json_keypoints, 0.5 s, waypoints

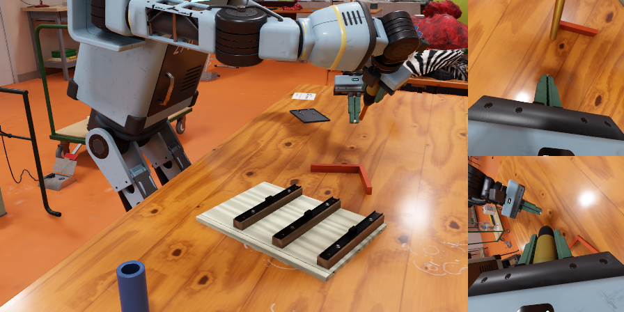R 596 -10 209, -25 66 -71, 79 -29 -55, 32. L 534 144 90, 16 -44 -89, -95 -30 -2, 2. Base. Camera 731 -1110 471, -38 85 -37, 91 41 -2
{"right": {"points": [626.2, -88.8, 294.4, 575.7, -2.1, 223.6, 616.7, -17.0, 195.2]}, "left": {"points": [515.4, 196.2, 196.7, 524.1, 140.7, 90.2, 544.8, 147.2, 90.7]}, "base": [0.0, 0.0, 0.000]}

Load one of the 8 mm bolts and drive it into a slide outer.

{"right": {"points": [626.1, -88.7, 295.4, 588.3, -6.4, 216.0, 604.0, -12.1, 205.1]}, "left": {"points": [524.5, 179.4, 198.3, 537.2, 120.6, 93.9, 555.9, 127.9, 94.0]}, "base": [0.0, 0.1, -0.001]}
